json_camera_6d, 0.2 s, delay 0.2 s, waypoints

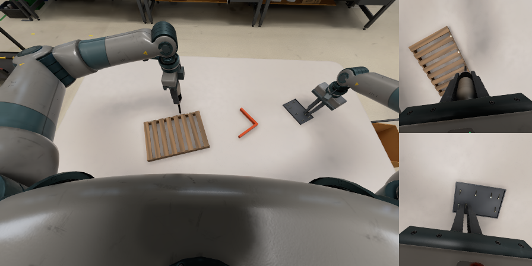R 605 -115 810, 0 41 91, -46 -81 37, 10. L -102 -161 655, -1 42 91, 6 -91 42, 36. Base. Camera 709, 0 -42 -91
{"right": {"position": [0.605, -0.115, 0.810], "rotation": [-0.887, 0.420, -0.190, -0.461, -0.807, 0.369], "gripper": 0.010}, "left": {"position": [-0.102, -0.161, 0.655], "rotation": [-0.998, -0.055, 0.019, 0.058, -0.908, 0.416], "gripper": 0.036}, "base": [0.000, 0.000, 0.000]}

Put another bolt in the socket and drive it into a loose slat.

{"right": {"position": [0.607, -0.114, 0.814], "rotation": [-0.886, 0.419, -0.199, -0.464, -0.809, 0.361], "gripper": 0.010}, "left": {"position": [-0.103, -0.161, 0.654], "rotation": [-0.998, -0.060, 0.025, 0.064, -0.909, 0.412], "gripper": 0.000}, "base": [0.000, 0.000, 0.000]}
